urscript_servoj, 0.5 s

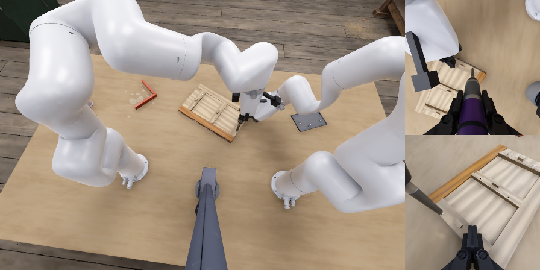R joints 130 -14 -120 151 55 41 -144, 354 -144 47, -18 69 -70, 97 26 0, 0. L joints 83 5 -20 118 3 56 -29, 282 -107 195, 0 -4 -100, -100 0 0, 29. Camera -100 7 785, 41 5 -91, 12 -99 0
servoj([2.2729, -0.2454, -2.1010, 2.6358, 0.9662, 0.7235, -2.5151]) # right
rq_move(255) # right
servoj([1.4417, 0.0833, -0.3536, 2.0537, 0.0510, 0.9791, -0.5060]) # left
rq_move(171) # left

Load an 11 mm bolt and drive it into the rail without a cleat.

servoj([2.2750, -0.2496, -2.1025, 2.6364, 0.9660, 0.7179, -2.5159]) # right
servoj([1.4405, 0.0791, -0.3526, 2.0493, 0.0483, 0.9867, -0.5045]) # left
rq_move(255) # left
